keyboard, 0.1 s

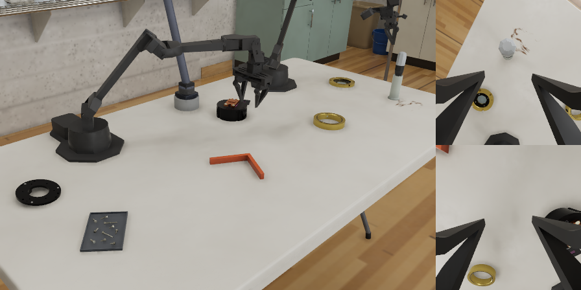R 120 577 1480, -1 100 0, -68 -1 74, 66. L 716 455 1877, 22 97 -5, -29 1 -96, 66. Camera 703, 1 45 89, 100 -2 0

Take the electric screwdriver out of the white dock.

R> d2 f1 s23 e4 x1
